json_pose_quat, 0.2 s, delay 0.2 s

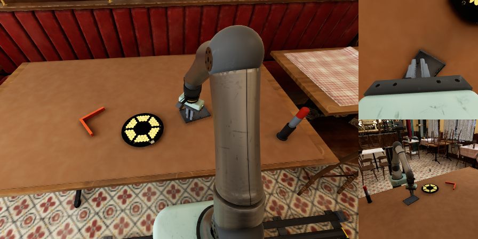R 534 23 33, 0 0 -100, 65 76 0, 11. Base. Camera 9 141 652, 63 -7 -77, -12 -99 0
{"arm": {"position": [0.534, 0.023, 0.033], "rotation": [0.002, -0.348, -0.937, 0.000], "gripper": 0.011}, "base": [0.000, 0.000, 0.000]}

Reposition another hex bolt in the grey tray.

{"arm": {"position": [0.529, 0.025, 0.031], "rotation": [0.001, -0.080, -0.997, 0.000], "gripper": 0.010}}
